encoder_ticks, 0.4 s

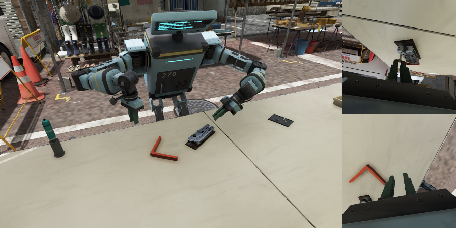R joints 103 68 -67 117 88 -99 108, 447 -347 893, 0 -1 -100, -87 -49 1, 24. L joints 97 46 -77 100 115 -53 122, 498 79 846, -8 -79 -61, 100 -10 0, 8. Torso joints 356. Base. Camera 1265 -419 1413, -81 26 -52, 32 95 -3
3225,2820,1287,3377,3044,918,3274,24,3151,2570,1169,3190,3361,1440,3439,8,356,0,0,2048

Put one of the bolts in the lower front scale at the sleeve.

3225,2820,1287,3377,3043,918,3274,24,3158,2548,1166,3170,3355,1435,3447,0,356,0,0,2048
